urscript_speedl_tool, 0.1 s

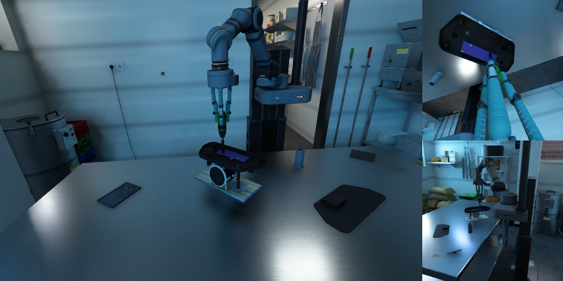R 34 236 813, 1 100 4, -91 2 -41, 35. Base. Camera 512, -2 37 93, 100 5 0

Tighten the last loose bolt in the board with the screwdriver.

speedl(in_tool([0.000, 0.000, 0.000, 0.00, 0.00, 0.00]), a=5)
rq_move(255)
set_base([0.000, 0.000, 0.00])
